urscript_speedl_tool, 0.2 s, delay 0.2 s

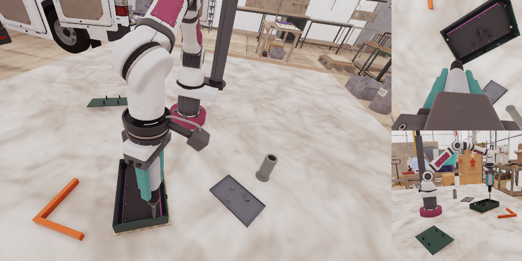R -56 321 216, 0 100 -1, 36 1 93, 34. Camera 1258, 6 62 78, 99 -10 0

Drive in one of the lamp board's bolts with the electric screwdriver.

speedl(in_tool([-0.003, -0.006, -0.012, 0.00, 0.00, 0.00]), a=5)
rq_move(255)
